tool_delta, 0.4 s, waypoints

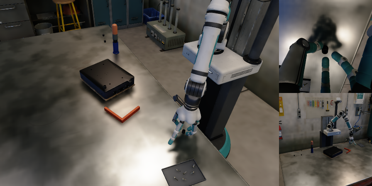R 228 749 619, 0 100 0, 91 0 -42, 28, tips 0 -22 147, 112 -36 129, 13 18 147, -13 18 147, -109 -35 132. Base. Camera 773, 2 65 76, 100 -2 0

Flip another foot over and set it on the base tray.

R500500507500500500499t500501500i500500500m500500500r501500499l496499496 B500500500
